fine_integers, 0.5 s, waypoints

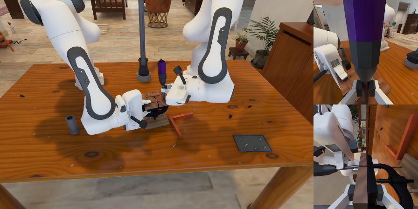R 470 15 133, -41 91 0, 0 0 -100, 34. L 433 94 205, -41 -90 -16, -91 41 -1, 11. Camera 1118 3 669, -78 6 -63, 7 100 1
47023,1492,13278,-15466,-3275,3271,3387,43273,9406,20505,9705,-15212,8422,1056

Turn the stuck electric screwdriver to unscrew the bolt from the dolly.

47105,1541,13410,-15517,-3211,3148,0,43136,9223,20525,12534,-13641,10975,44
